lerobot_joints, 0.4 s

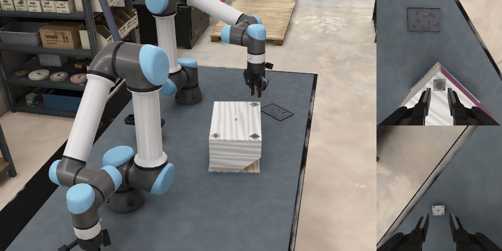R joints -99 -4 138 134 90 42, 137 -789 72, 0 0 -100, -63 78 0, 39. L joints 18 0 109 108 90 72, 463 148 223, 0 0 -100, 81 -58 0, 32. Camera 736 -1582 1143, -28 80 -53, 95 29 -6
{"right_j1.pos": -99.1, "right_j2.pos": -3.8, "right_j3.pos": 138.1, "right_j4.pos": 134.0, "right_j5.pos": 89.8, "right_j6.pos": 42.2, "right_grip.pos": 46, "left_j1.pos": 18.0, "left_j2.pos": -0.5, "left_j3.pos": 109.0, "left_j4.pos": 108.4, "left_j5.pos": 89.8, "left_j6.pos": 72.4, "left_grip.pos": 37}

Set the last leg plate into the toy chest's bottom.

{"right_j1.pos": -99.6, "right_j2.pos": 1.7, "right_j3.pos": 139.5, "right_j4.pos": 141.0, "right_j5.pos": 89.8, "right_j6.pos": 39.1, "right_grip.pos": 46, "left_j1.pos": 18.0, "left_j2.pos": -0.5, "left_j3.pos": 109.0, "left_j4.pos": 108.4, "left_j5.pos": 89.8, "left_j6.pos": 72.4, "left_grip.pos": 37}
